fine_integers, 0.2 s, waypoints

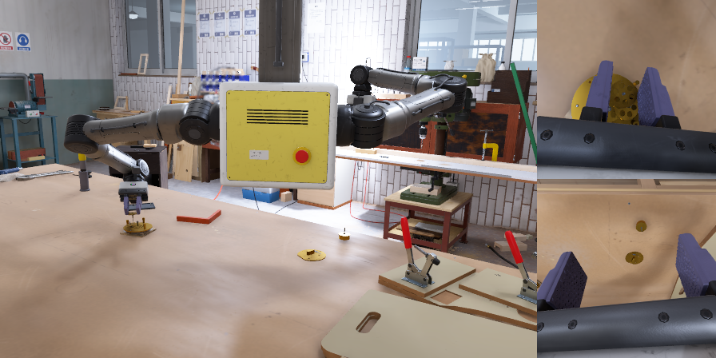R 468 -261 380, -8 3 -100, -34 -94 0, 93. L 230 521 93, -76 -19 -62, -23 97 -1, 29. Base. Camera -1278 -87 557, 97 9 -22, 9 -100 1
46765,-26089,38031,-30754,5464,1290,9282,23006,52050,9335,2603,-22260,1334,2855,0,0,0

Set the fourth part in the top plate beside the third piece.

46797,-26096,38045,-30762,5466,1282,9282,22391,51863,8174,2675,-22186,1410,2706,-5,2,1
